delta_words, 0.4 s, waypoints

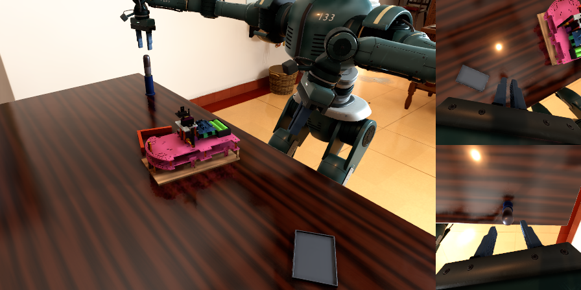R -329 403 1550, 0 100 -1, -80 0 60, 50. L 181 376 711, -34 94 1, 3 0 100, 9. Base. Camera 634, 0 51 86, 100 0 0

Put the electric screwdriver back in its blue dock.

done
